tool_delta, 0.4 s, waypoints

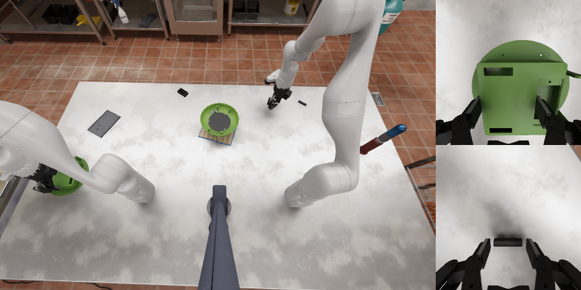R 309 773 637, 0 100 0, 75 0 67, 60. L -689 766 218, -1 100 1, -10 -1 100, 80. Camera 805, 0 90 44, 100 0 0

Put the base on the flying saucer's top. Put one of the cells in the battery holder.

R500500500500500500481 L500500500500500500487
